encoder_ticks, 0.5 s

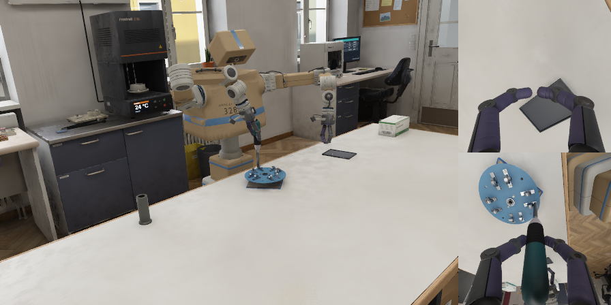R joints 124 35 -101 124 -60 17 26, 358 -124 189, 12 34 -93, -94 35 1, 24, tips 0 -19 145, 0 21 146. L joints 98 50 -96 102 -73 5 113, 432 277 73, 12 -24 -96, -84 49 -23, 6, tips 0 12 130, 0 -11 130. Torso joints 406. Base. Camera 1536 -1216 643, -75 59 -31, 63 77 -7
3459,2445,894,3458,1362,2237,2344,24,0,-19,145,0,21,146,3169,2613,959,3211,1223,2109,3330,6,0,12,130,0,-11,130,406,0,0,2048

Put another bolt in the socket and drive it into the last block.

3482,2446,901,3455,1358,2260,2349,9,0,8,132,0,-20,122,3282,2525,728,3095,1253,2161,3197,7,0,12,130,0,-12,131,394,0,0,2048
